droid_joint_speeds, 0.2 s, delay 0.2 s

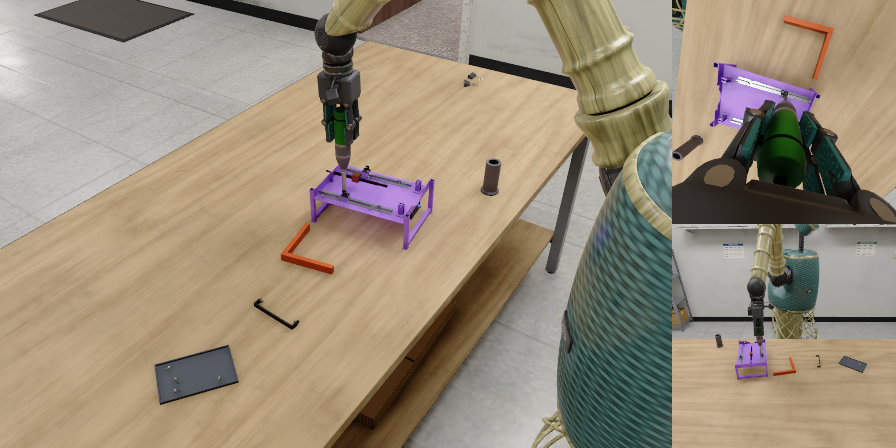R joints 151 13 -31 107 4 -43 -107, 609 -579 260, -3 -2 -100, 94 -33 -2, 35. Torso joints 608. Base. Camera 414 646 946, 14 -78 -61, -99 -15 -3

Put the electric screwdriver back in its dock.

[0.00, 0.00, 0.00, 0.00, 0.00, 0.00, 0.00, 0.77, 0.000, 0.000, 0.000, 0.00]
